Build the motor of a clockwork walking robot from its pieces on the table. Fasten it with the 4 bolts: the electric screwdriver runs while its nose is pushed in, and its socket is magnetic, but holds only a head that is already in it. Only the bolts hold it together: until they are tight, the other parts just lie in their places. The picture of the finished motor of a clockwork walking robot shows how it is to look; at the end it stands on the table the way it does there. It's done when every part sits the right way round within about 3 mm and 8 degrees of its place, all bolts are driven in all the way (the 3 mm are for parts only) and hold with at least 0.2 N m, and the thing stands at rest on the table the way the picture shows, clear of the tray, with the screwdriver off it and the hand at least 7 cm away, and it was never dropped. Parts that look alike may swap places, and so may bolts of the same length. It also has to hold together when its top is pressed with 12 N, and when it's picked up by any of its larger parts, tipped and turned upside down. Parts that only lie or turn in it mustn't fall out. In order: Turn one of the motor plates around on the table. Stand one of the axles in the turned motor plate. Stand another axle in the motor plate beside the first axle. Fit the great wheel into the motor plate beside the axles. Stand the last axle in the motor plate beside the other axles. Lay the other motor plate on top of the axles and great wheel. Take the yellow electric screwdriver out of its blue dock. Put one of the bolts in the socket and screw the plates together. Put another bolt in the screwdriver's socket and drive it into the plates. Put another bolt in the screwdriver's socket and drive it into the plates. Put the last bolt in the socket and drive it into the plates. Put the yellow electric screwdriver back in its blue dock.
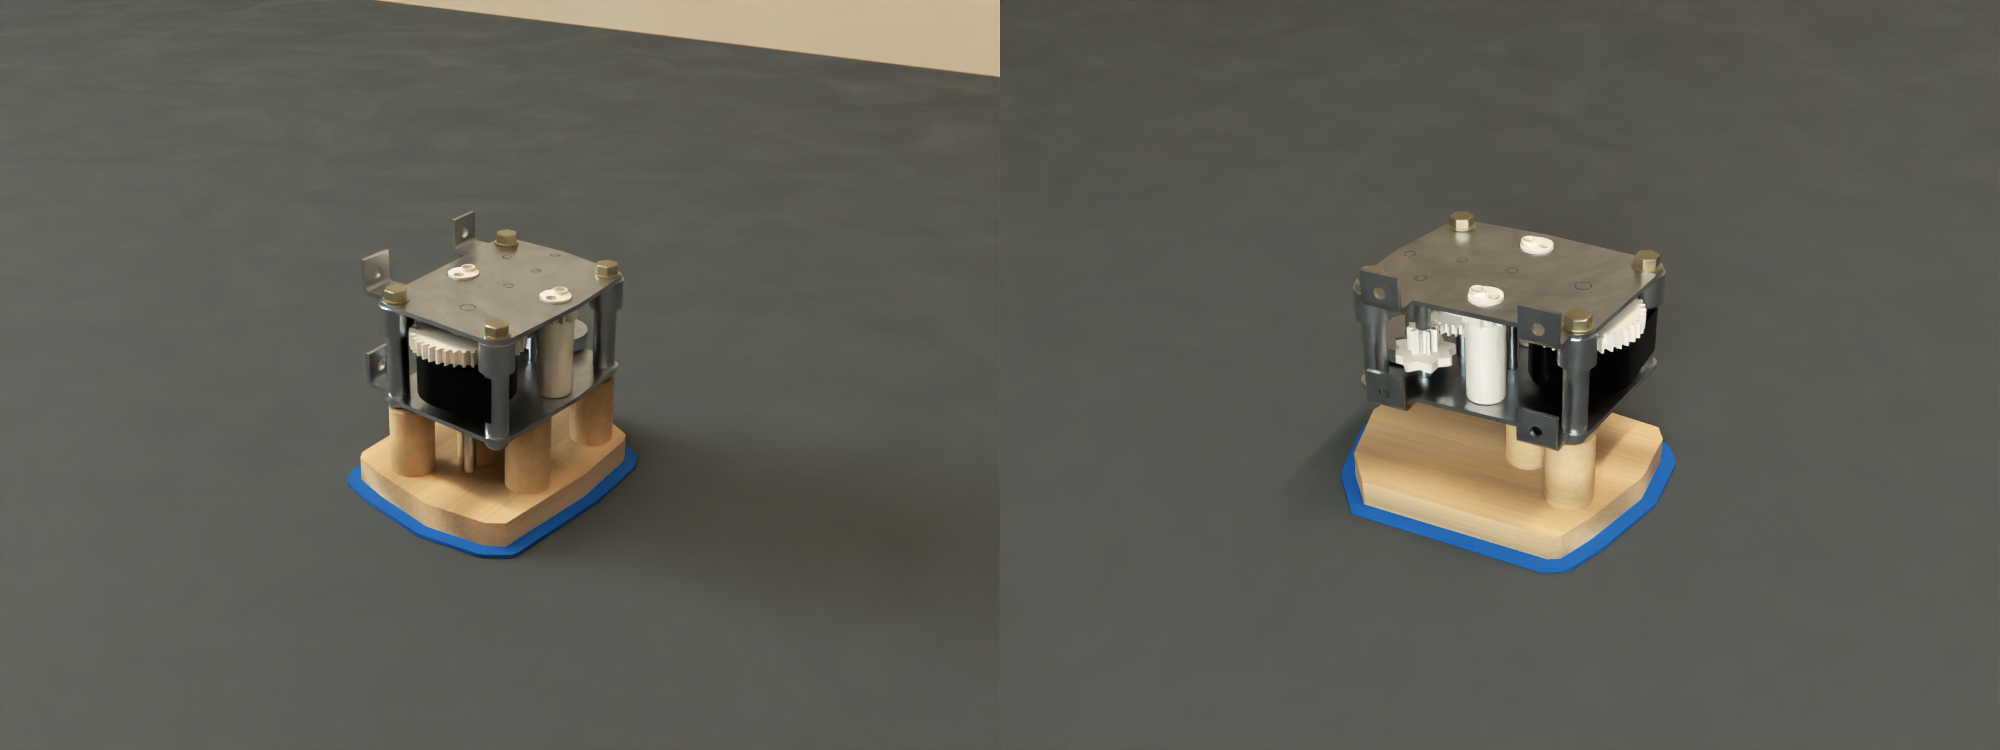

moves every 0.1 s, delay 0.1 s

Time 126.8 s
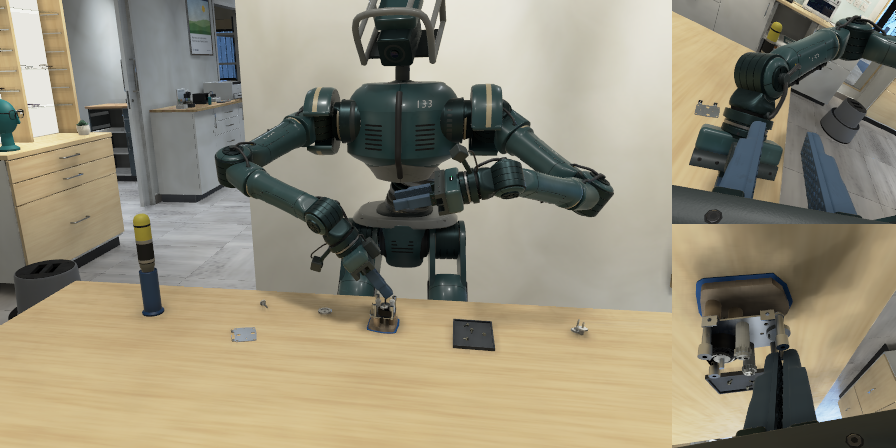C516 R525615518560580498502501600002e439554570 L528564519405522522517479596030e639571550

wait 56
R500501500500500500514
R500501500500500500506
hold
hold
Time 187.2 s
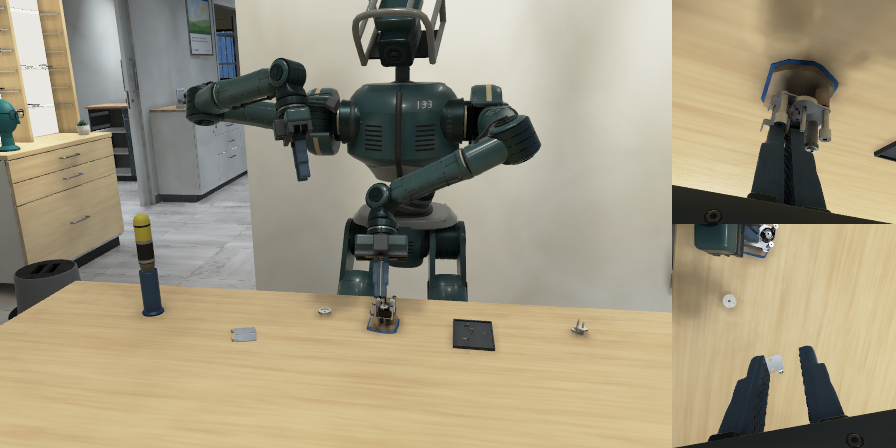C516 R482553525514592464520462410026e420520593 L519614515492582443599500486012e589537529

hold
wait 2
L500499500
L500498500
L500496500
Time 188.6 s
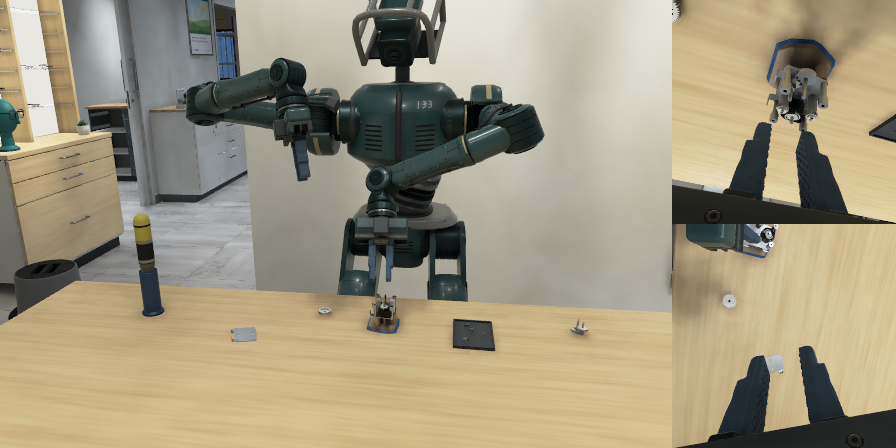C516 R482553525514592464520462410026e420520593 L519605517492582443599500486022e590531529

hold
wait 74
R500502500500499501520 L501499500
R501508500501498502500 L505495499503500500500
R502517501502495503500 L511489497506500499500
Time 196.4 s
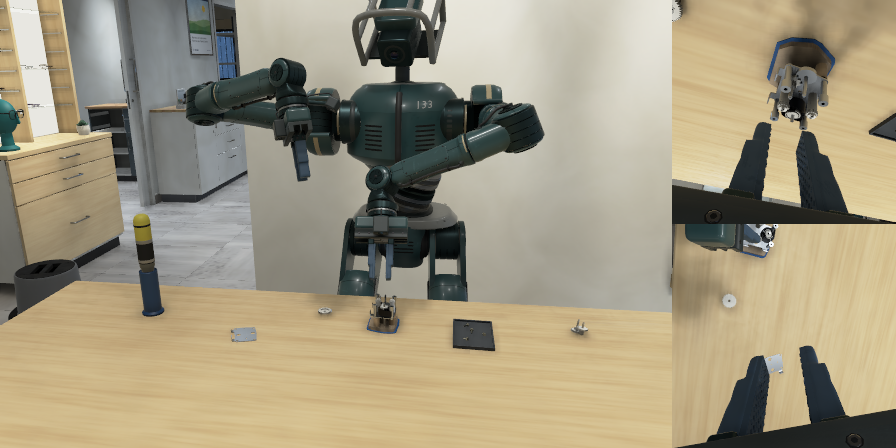C516 R482554525513593464522462410035e420520592 L520605517492582443599500486022e592530528

R505530501504491505500e503505492 L520480495510500499500
R506541501506488506500 L527473494514500498500
R508547502507487507500 L530470494516500498500
R507550502508486507500 L527473496515500498500
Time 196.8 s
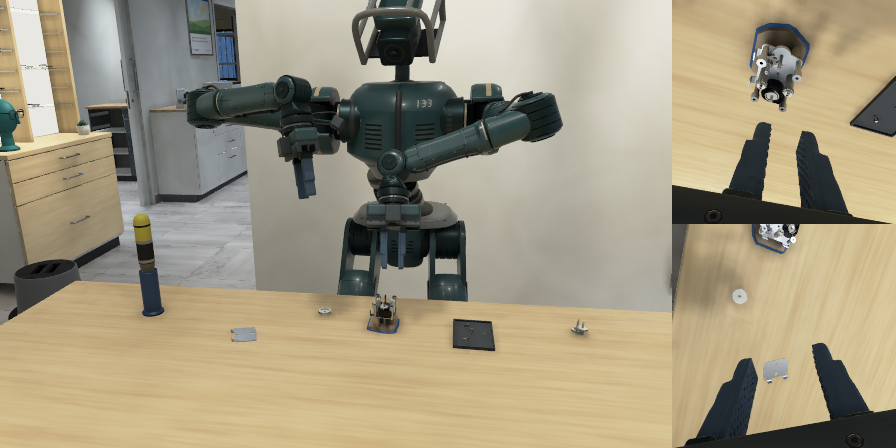C516 R484568525511596473536471412046e422524588 L529595515494590457599500486022e606523529

R507550501508485507500 L520480497511500499500
R507550501508485507500 L512488498506500499500
R507549501508485506500e514515481 L506495499503500499500
R506548501508485505500 L502498499
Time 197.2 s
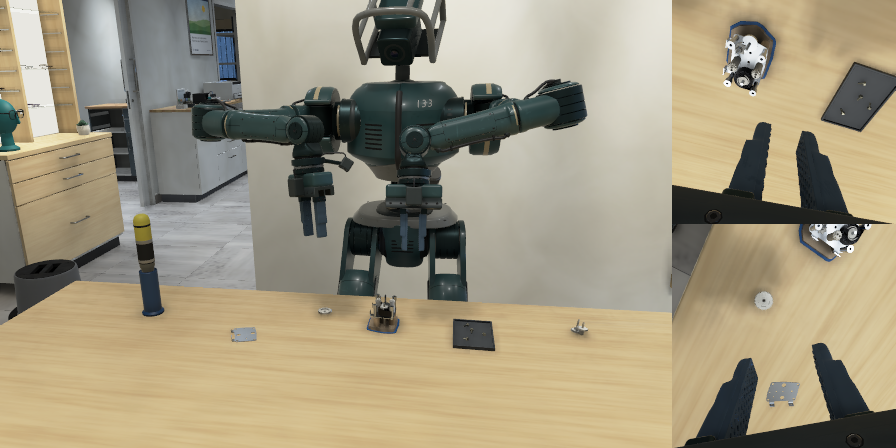C516 R487589526505599487558486419046e427531579 L536587513495595470599501486022e613520531

R506545501508486504500 L500500500500500500500
R506542502507488504500
R505536502505491503500
R503530501503494501500
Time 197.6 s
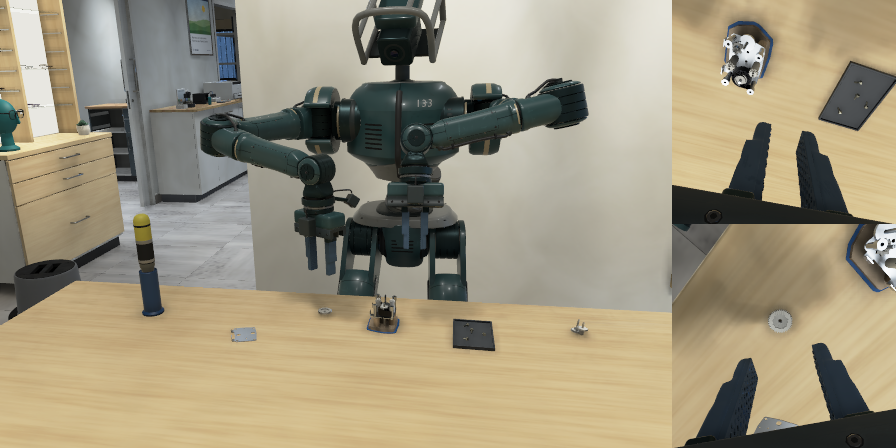C516 R489608526500600498573499431046e433539573 L536587513495595470599500486022e613520531

R501523501
R500517500500499500500
R500511500
R500506500
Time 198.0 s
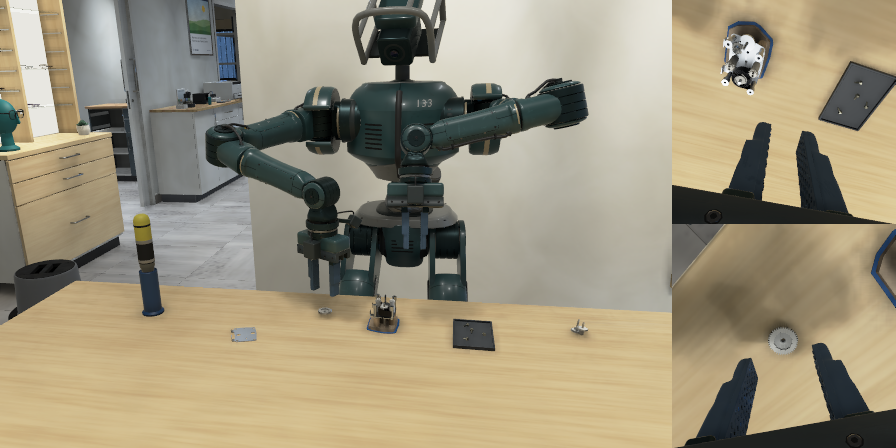C516 R490617526500600500575500434046e434542572 L536587513495595470599500486022e613520531

R499502500
hold
R500500500
hold
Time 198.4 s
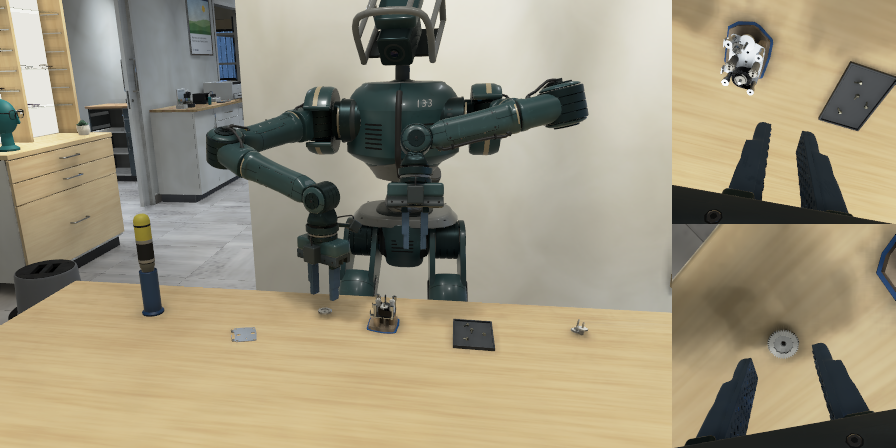C516 R490619527500600500575500434046e434543572 L536587513495595470599500486022e613520531

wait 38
R500502500500500500495
R499504500
R499508500
R500513500
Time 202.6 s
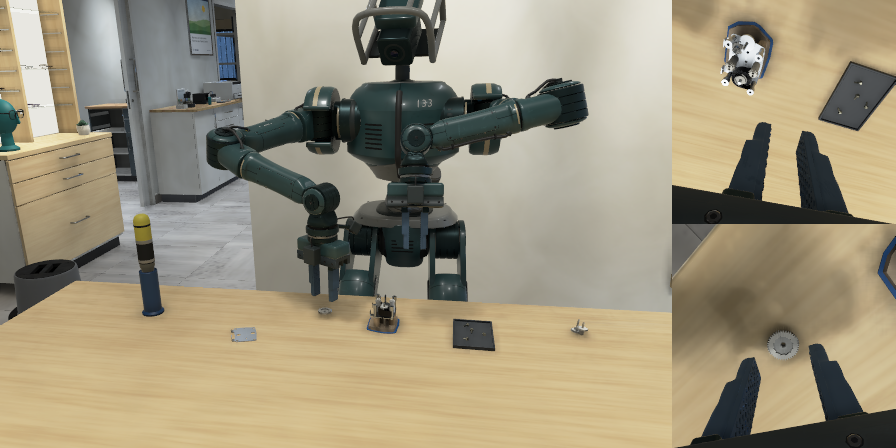C516 R490620526500600500575500434041e434543572 L536587513495595470599500486022e613520531

R501516501
R500515500
R500512500500500500503
R500509500
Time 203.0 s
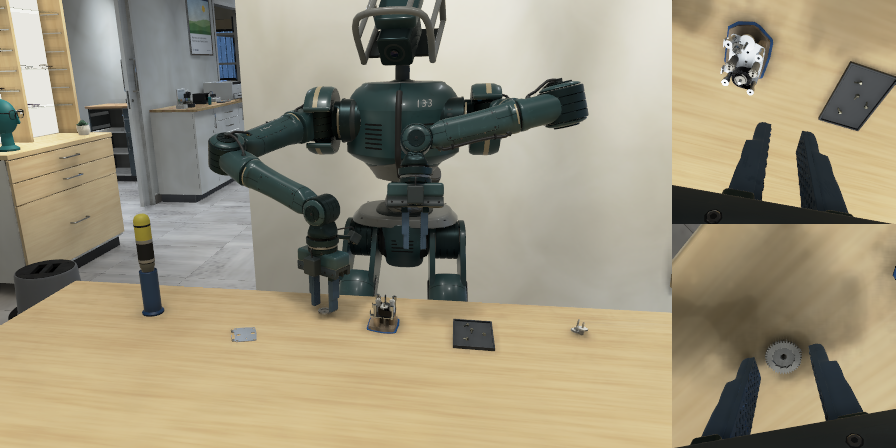C516 R490626527500600501575501434044e435547572 L536587513495595470599500486022e613520531

R500506500500500500495
R500504500
hold
hold
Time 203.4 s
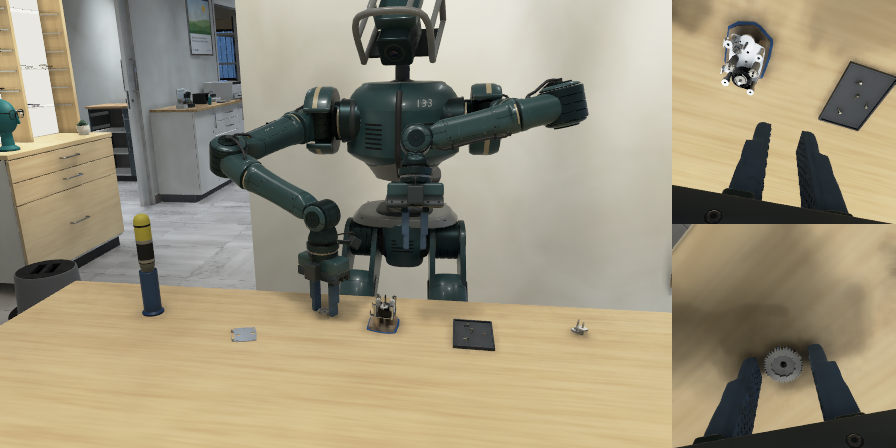C516 R490628527500600501575501434039e436548572 L536587513495595470599500486022e613520531

R500500500500500500495
hold
R500500500500500500495
hold
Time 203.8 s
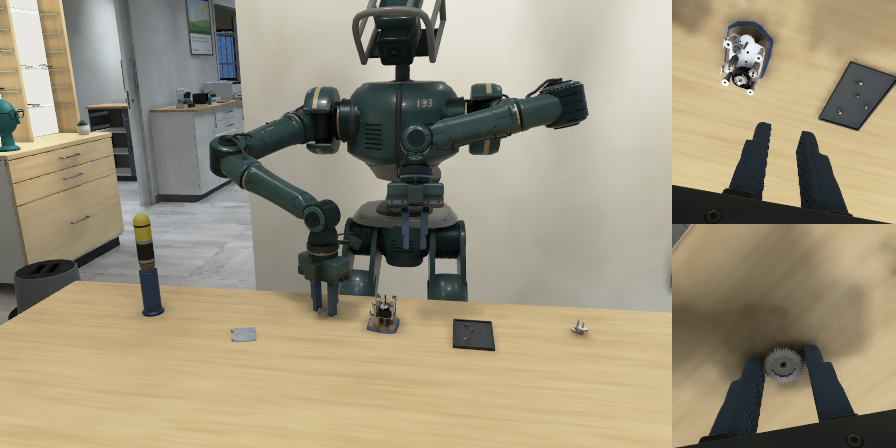C516 R490628527500600501575501434030e436548572 L536587513495595470599500486022e613520531

R500500500500500500495
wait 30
L500500500500499501518
R500497500 L498500501501496504500
R500493500 L496500502501492508500
R500488500500501500500 L494499503503486513500
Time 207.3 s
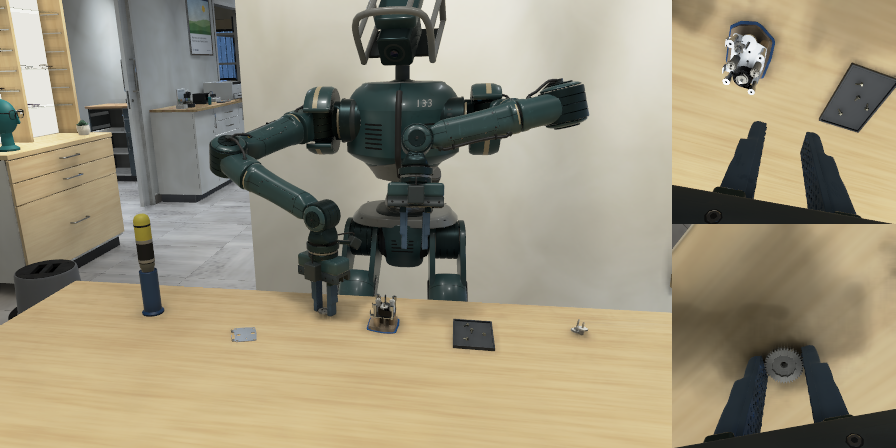C516 R490628527500600501575501434029e435547572 L536587514493595471599505490038e614521531

R501485500500504498500e496490501 L493499504504481517500
R503485499501509495500 L491499505506479519500
R504487499502514491500 L491498506507479519500
R504489499503519488500 L490497506508479520500
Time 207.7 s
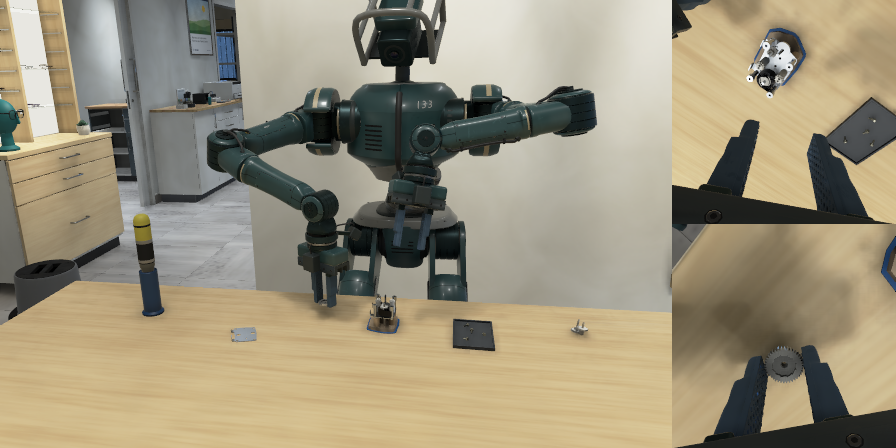C516 R491622526505600501569497428029e433544573 L532587515477594473594528518040e621526532

R505491499504522487500 L490497505509479520500
R506491498506523487500 L491498505511479519500e515511504
R506491499507523486500 L492498505512480519500
R506491499508522486500 L491497506513481518500
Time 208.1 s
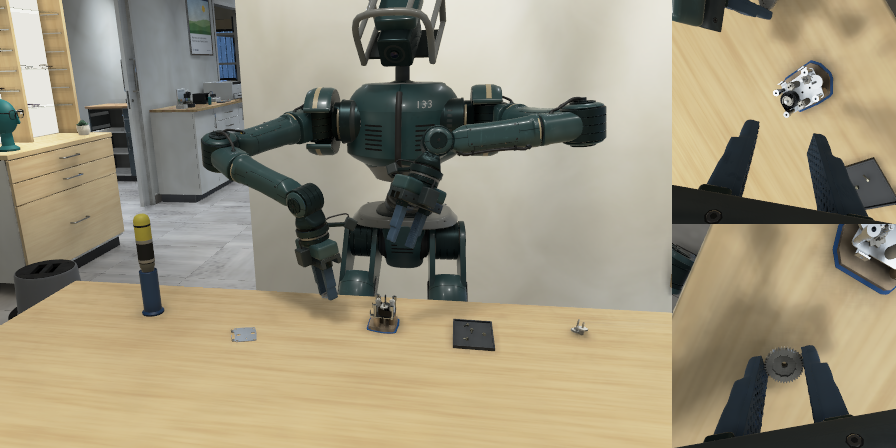C516 R493617526525597503541493409029e429546578 L529585517459588477572547551040e627531533

R506491499509522487500 L491498506515481518500
R506489498510522487500 L491497505516481518500
R505490499511521487500 L491497505516482518500
R505490499512520487500 L491496506517483517500
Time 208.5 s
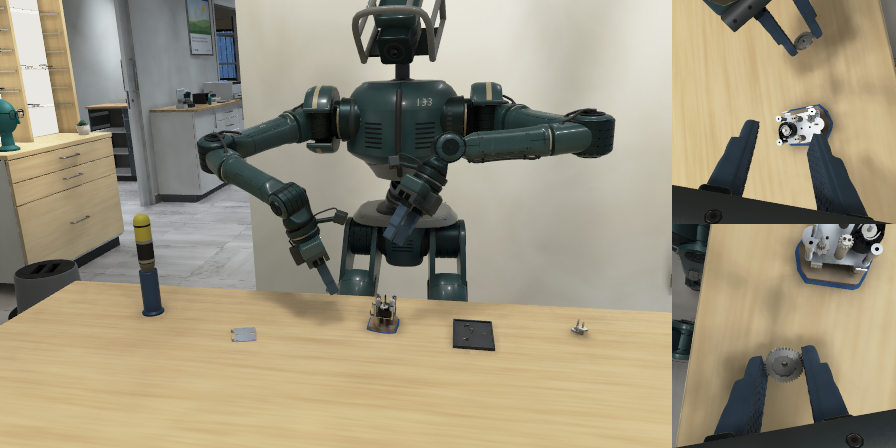C516 R495614526542591504512499401029e427547581 L526584519444581482545548575040e631537535

R505489499513520487500 L491496506518484516500
R505489499514519487500 L491496505520484516500
R505489498515519487500 L491497505520485516500e508513506
R506490498517518488500 L492498505520487515500
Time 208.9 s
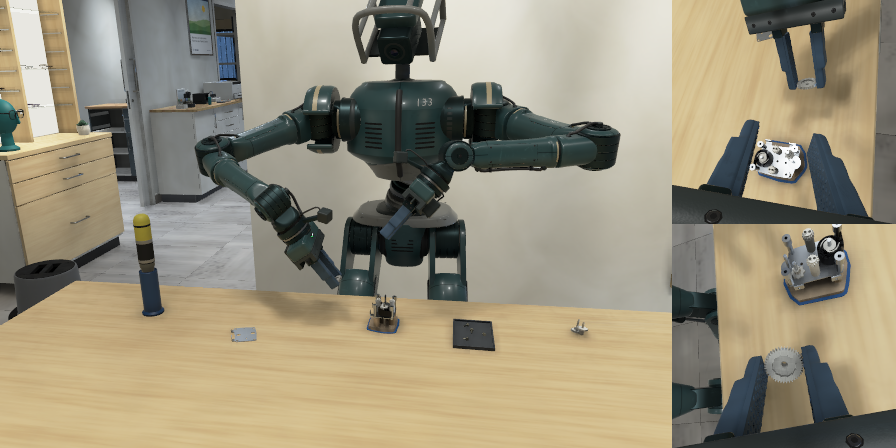C516 R498609525562578505481521404029e425551585 L522582522428568487510528595040e636545538

R505489498518517488500 L491499505518489513500
R505489499518516487500 L489501503514492510500
R505489499518515487500 L488504502510495507500
R505489499519514488500 L487506500506497504500
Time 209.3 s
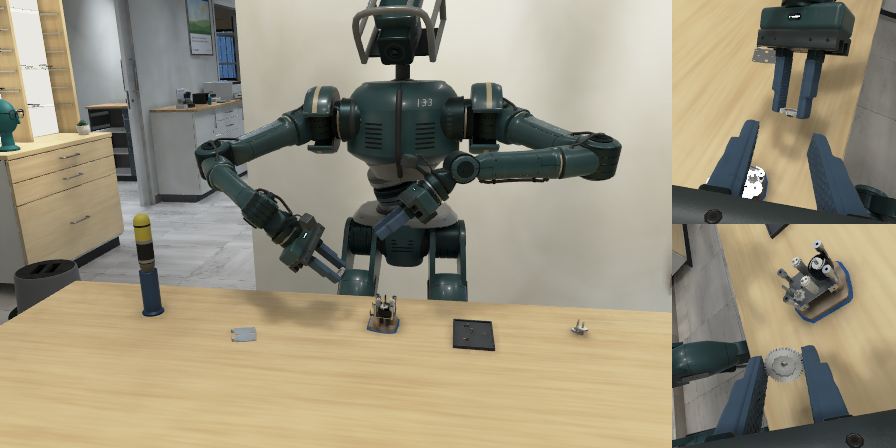C516 R500604525577563506466550420029e424554587 L518582523419558492493505600040e636551539

R504488499520513488500 L488507499
R504489499521512488500 L491506499
R504488498522511488500 L495504500
R505488499522510488500 L498502500
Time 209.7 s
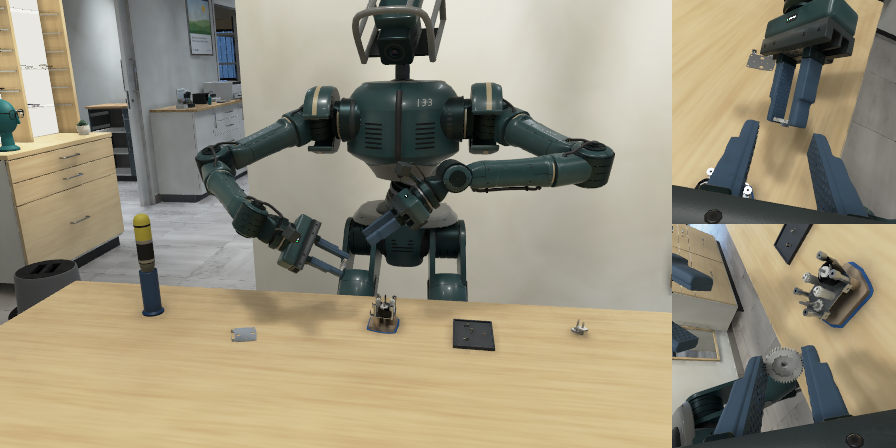C516 R502599524587548507464574443029e425556587 L513585523418556492491501600040e633553538

R504488499522509488500 L500501500
R504488499523508487500
R504488499523506488500e503505497
R503489498523505489500
